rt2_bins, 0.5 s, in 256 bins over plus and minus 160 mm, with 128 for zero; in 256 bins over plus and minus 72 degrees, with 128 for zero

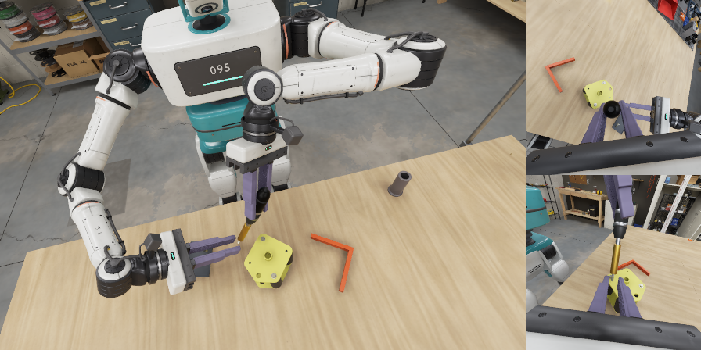R 484 -70 182, -22 83 -51, 97 25 -1, 20. L 459 13 302, 43 -23 -87, 51 -73 45, 29. Base. Camera 712 31 799, -56 2 -83, 19 98 -11

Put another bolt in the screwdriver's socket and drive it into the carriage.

0 116 57 147 104 122 129 215 150 115 114 150 128 106 216 128 128 128
